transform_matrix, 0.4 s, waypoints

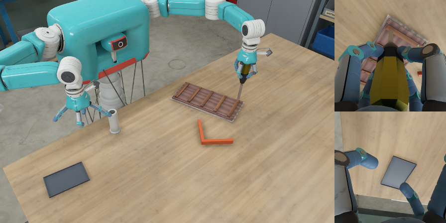R 398 -330 180, 0 0 -100, 83 -56 0, 46, tips 0 -30 111, 96 0 109, 0 29 111, -96 0 109. L 601 340 176, 0 0 -100, 100 8 1, 26, tips 0 21 120, 21 0 121, 0 -18 120, -19 0 120. Base. Camera 1157 -585 903, -55 48 -68, 66 75 0
right matrix: 0.557 0.830 -0.002 0.398 0.830 -0.557 -0.001 -0.330 -0.002 -0.001 -1.000 0.180; gripper: 0.046; thumb: 0.000 -0.030 0.111; index: 0.096 0.000 0.109; middle: 0.000 0.029 0.111; ring: -0.096 0.000 0.109
left matrix: -0.082 0.997 0.005 0.601 0.997 0.082 0.004 0.340 0.003 0.005 -1.000 0.176; gripper: 0.026; thumb: 0.000 0.021 0.120; index: 0.021 0.000 0.121; middle: 0.000 -0.018 0.120; ring: -0.019 0.000 0.120
base: 0.000 0.000 0.000

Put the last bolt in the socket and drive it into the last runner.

left matrix: -0.082 0.997 0.005 0.601 0.997 0.082 0.004 0.340 0.004 0.006 -1.000 0.171; gripper: 0.012; thumb: 0.000 -0.004 0.104; index: -0.016 0.005 0.092; middle: -0.001 0.014 0.095; ring: 0.017 0.005 0.091
